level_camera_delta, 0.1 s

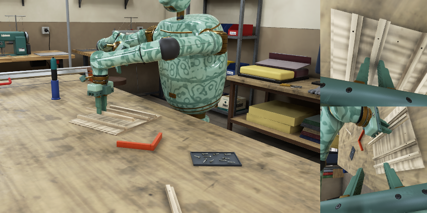R -174 236 1552, 19 56 -81, -61 71 35, 45. L -243 394 1360, 1 100 0, 56 0 83, 19. Base. Camera 439, 0 26 96, 100 -2 0

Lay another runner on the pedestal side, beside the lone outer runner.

R500500500 L502511499500500500481 B500500500
